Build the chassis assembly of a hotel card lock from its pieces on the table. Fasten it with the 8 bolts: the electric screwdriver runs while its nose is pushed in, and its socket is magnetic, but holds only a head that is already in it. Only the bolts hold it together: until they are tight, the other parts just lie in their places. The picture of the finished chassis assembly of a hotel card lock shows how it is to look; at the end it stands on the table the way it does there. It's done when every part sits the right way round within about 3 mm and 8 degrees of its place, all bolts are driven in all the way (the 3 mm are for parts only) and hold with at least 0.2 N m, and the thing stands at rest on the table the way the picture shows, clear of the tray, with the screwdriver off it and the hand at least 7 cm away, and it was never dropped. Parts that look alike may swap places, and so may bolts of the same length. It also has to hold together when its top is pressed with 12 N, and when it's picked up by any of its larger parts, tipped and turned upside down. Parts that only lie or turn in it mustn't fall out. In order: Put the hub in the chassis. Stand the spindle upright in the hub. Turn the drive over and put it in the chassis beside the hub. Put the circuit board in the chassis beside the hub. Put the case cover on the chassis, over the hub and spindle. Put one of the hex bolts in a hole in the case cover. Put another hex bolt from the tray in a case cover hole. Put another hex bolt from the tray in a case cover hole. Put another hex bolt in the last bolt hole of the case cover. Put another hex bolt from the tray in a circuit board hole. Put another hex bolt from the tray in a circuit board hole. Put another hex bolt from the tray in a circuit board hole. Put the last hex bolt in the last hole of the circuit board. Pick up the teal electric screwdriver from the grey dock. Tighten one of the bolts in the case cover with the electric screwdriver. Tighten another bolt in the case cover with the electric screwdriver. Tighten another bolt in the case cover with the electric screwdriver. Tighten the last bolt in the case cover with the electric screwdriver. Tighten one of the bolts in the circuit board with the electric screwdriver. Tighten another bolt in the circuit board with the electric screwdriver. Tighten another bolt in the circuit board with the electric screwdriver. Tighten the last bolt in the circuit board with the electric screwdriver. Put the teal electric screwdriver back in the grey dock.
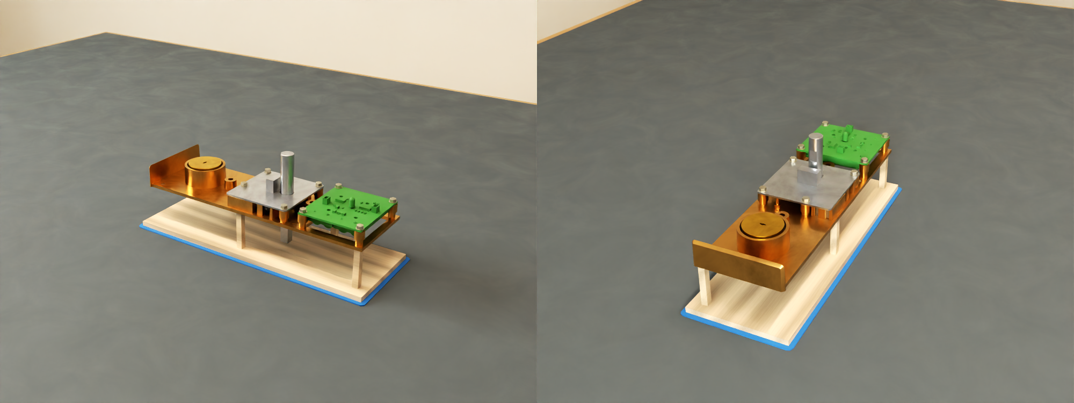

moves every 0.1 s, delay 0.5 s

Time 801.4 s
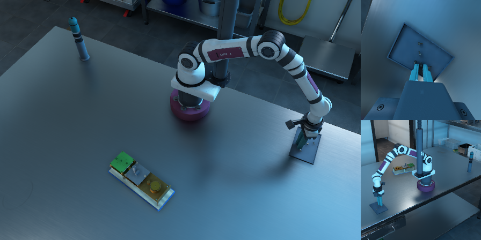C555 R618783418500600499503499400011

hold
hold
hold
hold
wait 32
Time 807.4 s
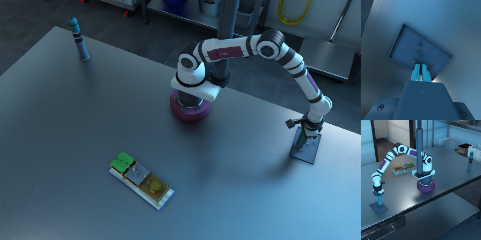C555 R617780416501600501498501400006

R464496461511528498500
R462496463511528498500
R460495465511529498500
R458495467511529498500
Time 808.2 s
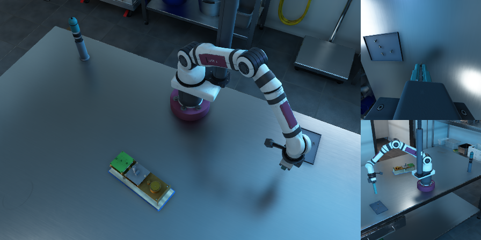C555 R594774387515596523436527428006

R454495476513527497500
R453496479513527497500
R452496482513526497500
R452494484513526496500
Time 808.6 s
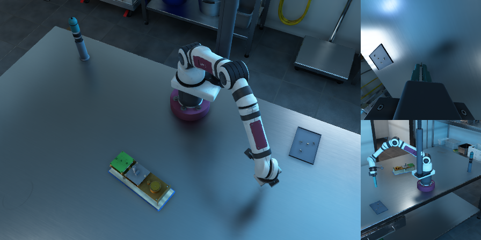C555 R576771373530590531415540465006

R452493486514526495500
R452493487514525495500
R451493489514524495500
R451493492514524494500
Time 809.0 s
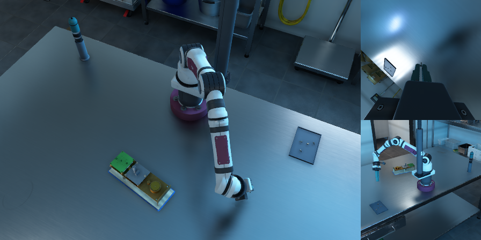C555 R557770363546583532412546508006

R451493495514524493500
R450493499514523493500
R449493503515523492500
R450494505514522491500
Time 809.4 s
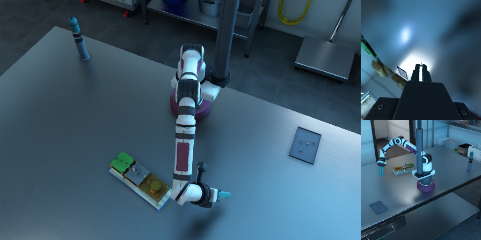C555 R533766356565571526428546553006

R450494506514522491500
R450493508514521490500
R451493510514521489500
R452492512514520488500
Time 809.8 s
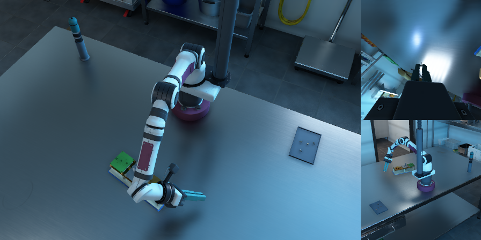C555 R512763355579559515457538582006

R455494514513519488500
R458498516512517489500
R463503516510515490500
R469506514508512491500
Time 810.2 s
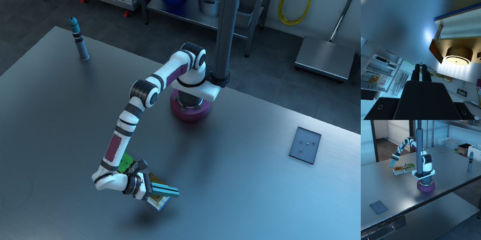C555 R493761357588547501485526595006

R478509511505508493500
R485511507504505496500
R492511503502503498500
R496509501
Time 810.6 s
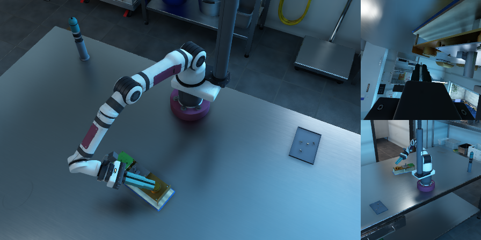C555 R472760364593532482517506598006

R499506500500501500500
R500502500
hold
hold
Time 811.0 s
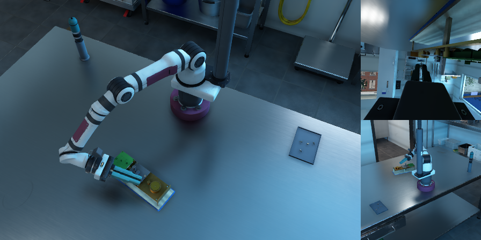C555 R465764368593527475526499597006

hold
hold
hold
hold
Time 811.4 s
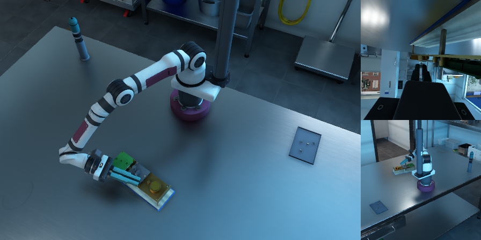C555 R465765368593526474527499596006

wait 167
R500501500501499502500
R500502500502499504500
R500502500501499504500
R500503501501499503500
hold
R500502500
hold
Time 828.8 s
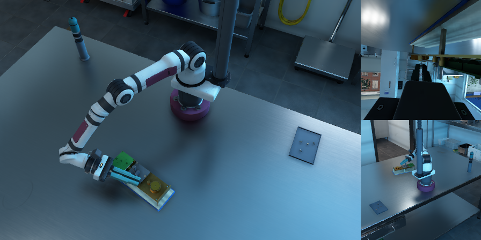C555 R465766368592529476526498597006

R500501500
R500502500
R500502500500499499500
R500502500
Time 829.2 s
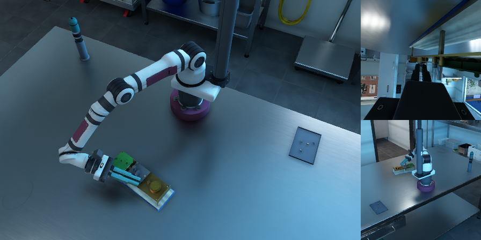C555 R465767368592532477525498597006

R500502500
hold
R500502500
hold
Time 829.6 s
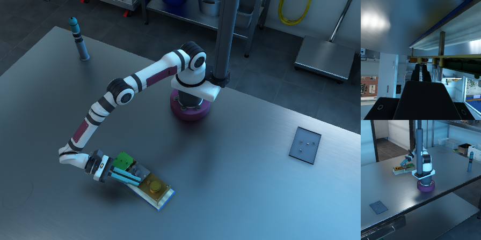C555 R465767368592532477525498597006

R500501500
R500501500
hold
hold
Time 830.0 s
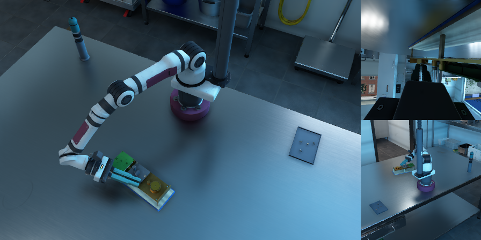C555 R465768368592531477524498597006

hold
hold
hold
hold
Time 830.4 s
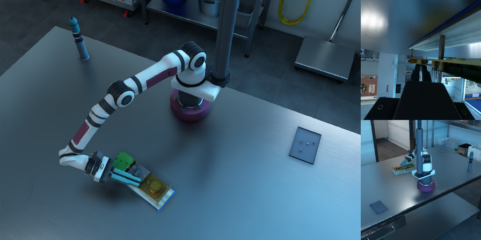C555 R465768368592531478524498597006

hold
hold
hold
hold
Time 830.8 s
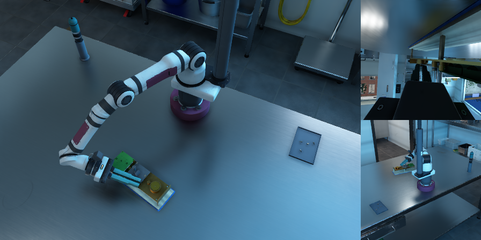C555 R465768368592531478524498597006

hold
hold
hold
hold
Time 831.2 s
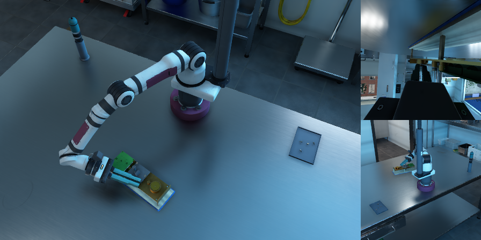C555 R465768368592531478524498597006

R500501500500500500514
R500501500500500500504
hold
hold
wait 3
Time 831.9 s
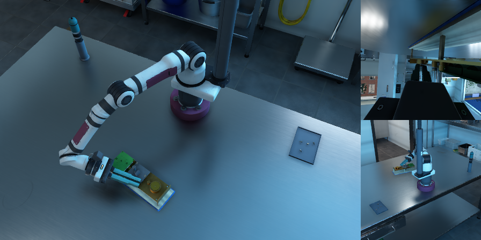C555 R465768368592531478524498597010

hold
hold
hold
hold
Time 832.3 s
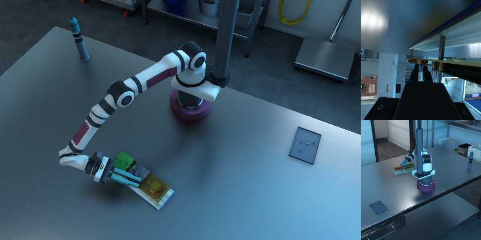C555 R465768368592531477524498597010

hold
hold
hold
hold
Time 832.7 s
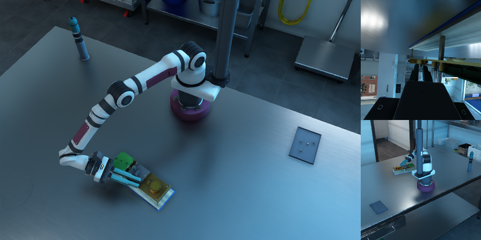C555 R465768368592531477524498597010

hold
hold
hold
hold
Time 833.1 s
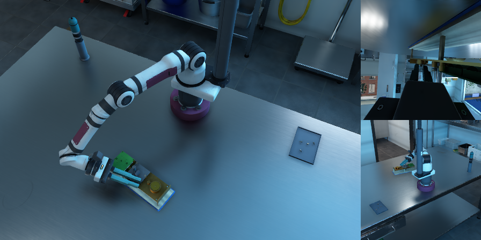C555 R465768368592531477524498597010

hold
hold
hold
hold
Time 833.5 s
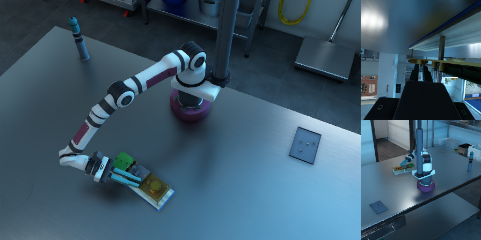C555 R465768368592531477524498597010

hold
hold
hold
hold
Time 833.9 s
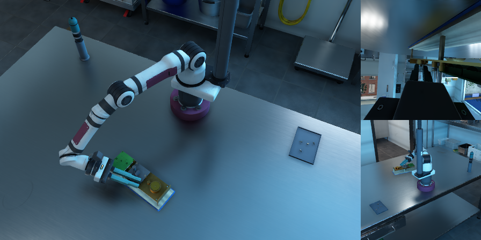C555 R465768368592531477524498597010

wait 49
R499500500
R498499501
R497497501
R497494500499500501500
R502487498499498502500
R509481495499496503500
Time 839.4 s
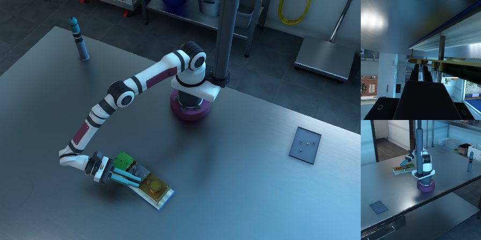C555 R464768368592531478524498597010

R517480491499493505500
R525484487498491506500
R534492484497488508500
R541499482496486509500
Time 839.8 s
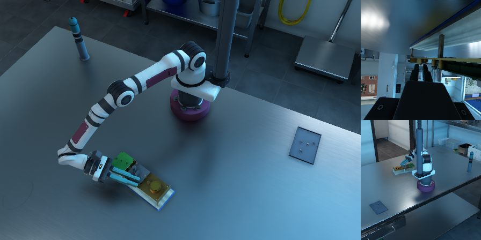C555 R464766368592532478523499597010

R545503484496485510500
R547505486495484511510
R548506489494484511500
R549507491494484510500
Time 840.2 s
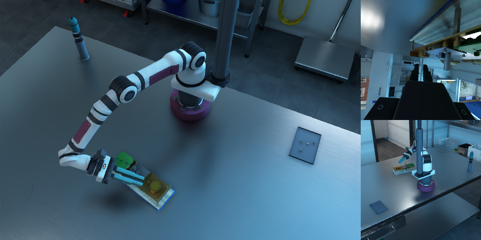C555 R474759363591540489511503599010

R550508493494483509500
R550507494494483509500
R549506496493483509500
R549506498493483509500
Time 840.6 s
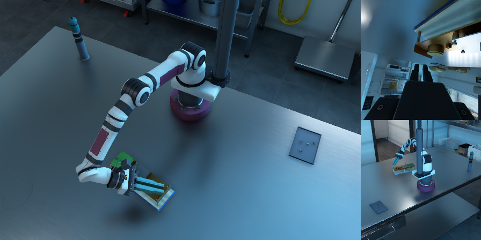C555 R494761357585553505487510599013

R549506500492483509500
R549506503492483508500
R548506505492483508500
R548506507492482507500
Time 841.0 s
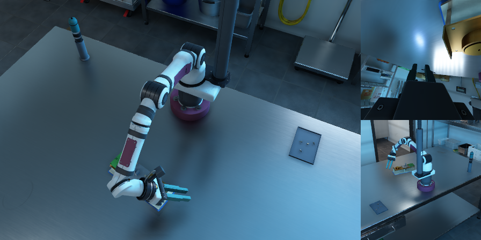C555 R512763354575563518465515593020

R548505510492482507500
R549505513492482507500
R549506515491482506500
R549507517491482506500
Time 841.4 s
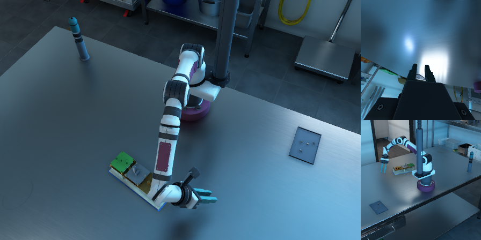C555 R536766356559576529439518577020

R547506518491482506500
R546505520491482505500
R545504523491481505500
R544504526491481505500
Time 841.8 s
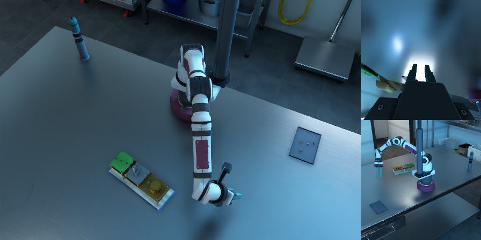C555 R556769361542585532419519555020

R541505529491482504500
R540506531491482504500
R540506532491481504500
R540507534491481504500
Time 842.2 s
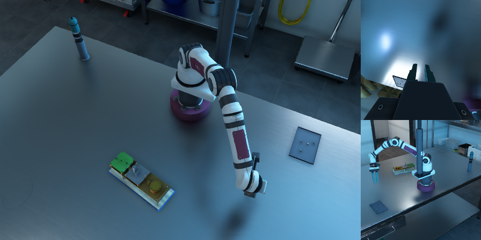C555 R576771370526592530406517529020

R538506536491481503500
R535505538490481503500
R533504539490481502500
R531504539491482502500
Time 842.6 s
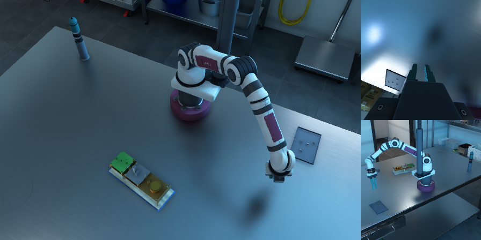C555 R593773383512597522401512501020

R526503534493485502500
R520503528495488502500
R514503520496491501500
R509502512498494500500
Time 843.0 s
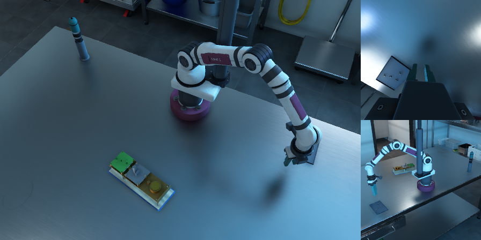C555 R607775397503599511403506475020

R504500506
hold
hold
hold
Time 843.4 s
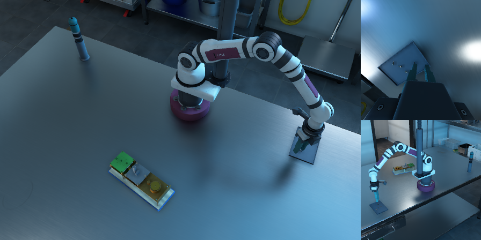C555 R617777411499600500411499455020

hold
hold
hold
hold
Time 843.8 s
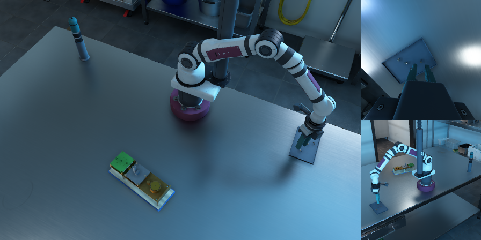C555 R618777413499600500412499453020

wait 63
R500502500499500500491
R500504499
R500506499500501500500
R500506499
R500506500
R500506500
R500506500500501500500
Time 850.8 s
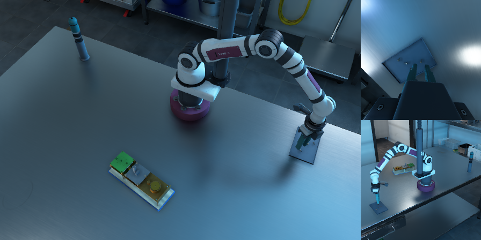C555 R618778413499600499412499453011

R500506500
R500506500
R500505500
R500504500
